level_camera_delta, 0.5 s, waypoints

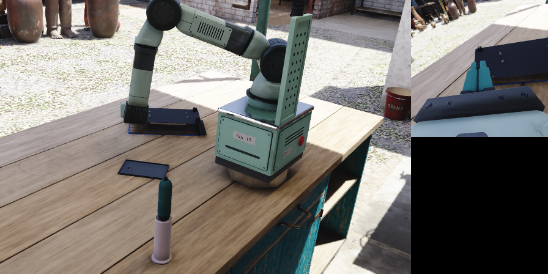R -213 604 1577, -17 29 94, 98 0 17, 6. Camera 1478, 3 40 91, 100 -8 0

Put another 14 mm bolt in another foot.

R488514528516501503494
